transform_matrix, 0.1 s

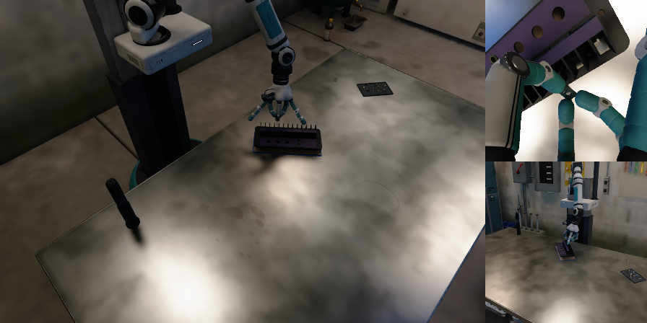R 535 210 96, 18 -23 -96, -61 74 -29, 18, tips 0 -16 133, 107 -35 134, 10 14 133, -10 14 132, -104 -34 137. Base. Camera 1119 -577 973, -46 46 -76, 72 70 -1
matrix: -0.772 -0.611 0.176 0.535 -0.636 0.736 -0.234 0.210 0.014 -0.292 -0.956 0.096; gripper: 0.018; thumb: 0.000 -0.016 0.133; index: 0.107 -0.035 0.134; middle: 0.010 0.014 0.133; ring: -0.010 0.014 0.132; little: -0.104 -0.034 0.137
base: 0.000 0.000 0.000

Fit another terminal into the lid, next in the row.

matrix: -0.773 -0.605 0.191 0.532 -0.635 0.731 -0.251 0.212 0.013 -0.315 -0.949 0.080; gripper: 0.003; thumb: 0.000 -0.013 0.131; index: 0.108 -0.035 0.134; middle: 0.006 0.011 0.130; ring: -0.007 0.012 0.130; little: -0.107 -0.035 0.134
